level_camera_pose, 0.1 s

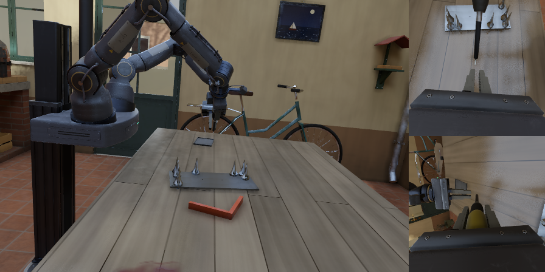R 67 189 1216, 2 72 69, 15 68 -72, 35. L 62 273 1346, -1 80 -60, -100 0 2, 9. Base. Camera 415, 2 23 97, 100 -9 0
R517547554502572569515568428035 L516568586499580440400500502009 B500500500

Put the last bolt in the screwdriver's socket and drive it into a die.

R523542547502581559515558420000 L512563594498584446402510519045
